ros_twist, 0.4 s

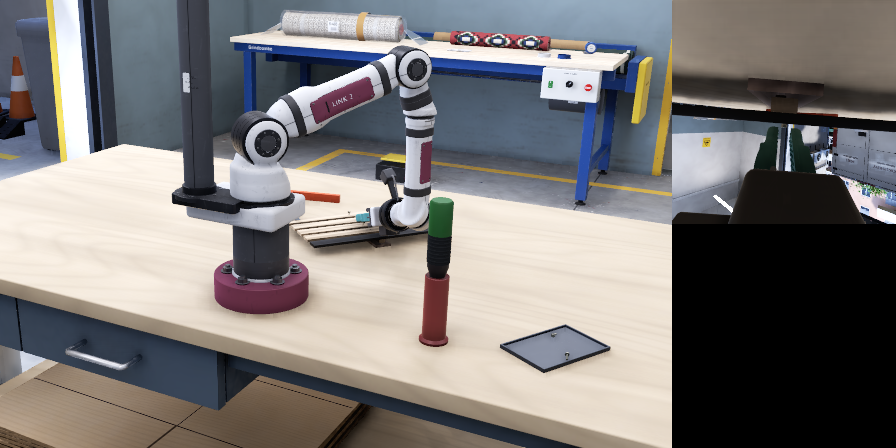R 393 -27 40, 62 71 -33, -75 66 1, 12. Camera -1171 -719 600, 85 42 -32, 44 -90 2

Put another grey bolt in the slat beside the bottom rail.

twist: {linear: {x: -0.052, y: -0.080, z: 0.088}, angular: {x: -0.03, y: 0.07, z: 0.09}}
gripper: {position: 0.012}
